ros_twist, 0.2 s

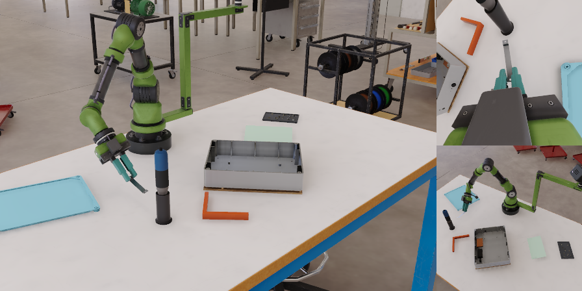R 291 -298 80, 66 13 -74, -16 -94 -30, 13. Camera 1523 -1155 803, -65 65 -39, 71 71 0

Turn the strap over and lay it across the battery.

twist: {linear: {x: 0.045, y: 0.046, z: 0.001}, angular: {x: 1.18, y: 0.21, z: -0.48}}
gripper: {position: 0.012}
